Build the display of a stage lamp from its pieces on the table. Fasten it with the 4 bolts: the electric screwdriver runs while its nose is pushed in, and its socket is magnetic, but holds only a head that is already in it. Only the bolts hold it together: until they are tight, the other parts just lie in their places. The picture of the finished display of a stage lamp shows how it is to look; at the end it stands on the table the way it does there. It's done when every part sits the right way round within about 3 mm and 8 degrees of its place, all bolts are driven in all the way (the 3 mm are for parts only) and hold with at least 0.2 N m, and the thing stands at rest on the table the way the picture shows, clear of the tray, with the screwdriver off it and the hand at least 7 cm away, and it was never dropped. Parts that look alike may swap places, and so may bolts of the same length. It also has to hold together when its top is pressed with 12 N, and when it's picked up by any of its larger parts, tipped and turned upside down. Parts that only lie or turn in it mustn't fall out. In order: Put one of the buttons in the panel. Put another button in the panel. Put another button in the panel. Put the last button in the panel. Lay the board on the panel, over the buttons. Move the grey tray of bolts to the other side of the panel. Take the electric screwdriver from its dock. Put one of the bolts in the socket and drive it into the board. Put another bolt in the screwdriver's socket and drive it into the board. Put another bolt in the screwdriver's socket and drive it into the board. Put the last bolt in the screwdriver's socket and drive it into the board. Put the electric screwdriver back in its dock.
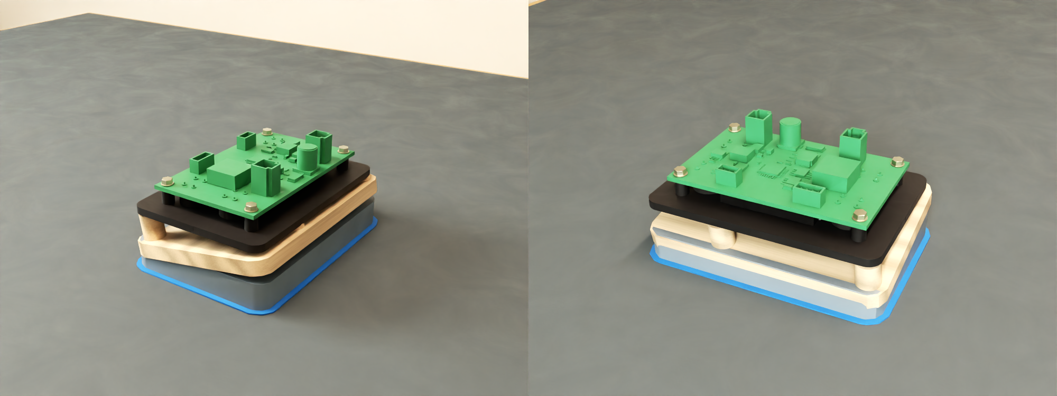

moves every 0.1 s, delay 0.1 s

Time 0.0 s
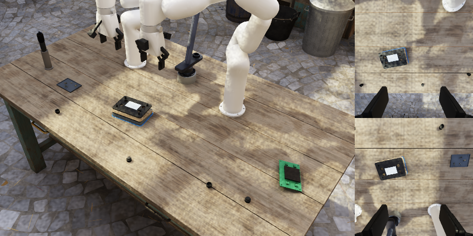C540 R425696608500600500422500563089e425636715 L474693563500600500578500437089e578633587

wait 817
R497503499500501500500 L499503497500498500500
R492507497500502500490 L497507494500495500491
R483514494500504500500 L495515487500490500500
R475519490500507500481 L491521480500485500481
R468526489500509500500 L489528473500480500500
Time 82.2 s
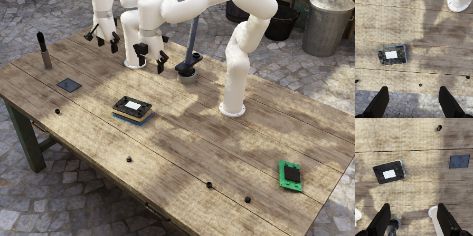C540 R420700607500600500425500566078e426635714 L472697559500600500584500445084e576632587

R462531487500510500487 L487532469500476500481
R459534485500511500500 L486536465500473500500
R459534484499511500487 L484536465500473501489
R459533484499511501500 L484536466500473501500
R457534485499511501493 L485536465499473501493
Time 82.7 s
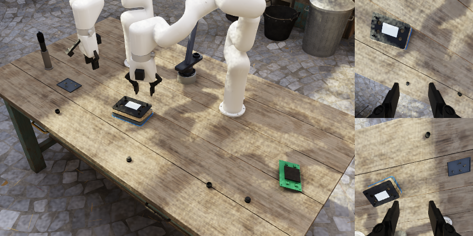C540 R400717599500600501439500579051e429633700 L465714543500600501599500488052e562632586

R458534485499511500500 L485537464499473500500
R457534486499511500500 L484536464499473501500
R458532485499511501497 L485536465500473501497
R458534484499511501495 L485537463500473501495
R457534483499511500500 L484537465500473501500
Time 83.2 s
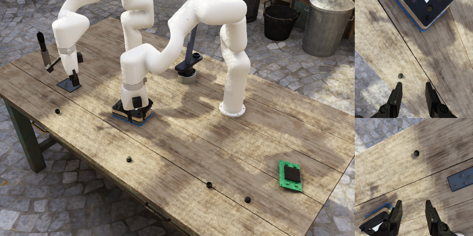C540 R378734591500600501456499590043e432634676 L458733524500600501593499537043e543636581

R458534483499511500500 L484536464499473501500
R463533485499510501500 L486534468499476500500
R467532486499509501497 L487534473499479500497
R475530489499507500500e490523469 L490531480499484501500e474521492
R482526492499505500500 L493525486500489501500
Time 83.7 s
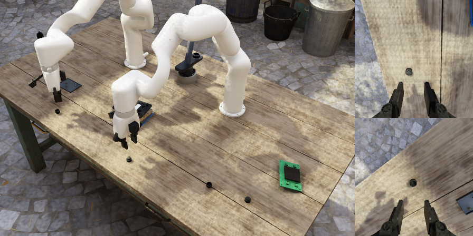C540 R358751583500600500473500596040e429646652 L451752507501600500569499573040e524647573

R490519495 L494516493500494501500
R495512498500501501500 L498512497
R500506499 L499506500
hold
hold
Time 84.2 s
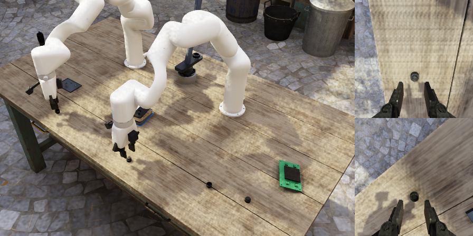C540 R355759581500600500476500597040e426652645 L449759504500600501563499578040e518653571

hold
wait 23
R500501500 L500501501
R500504500 L500504501
R501508500 L500507501
R501512501 L501511501
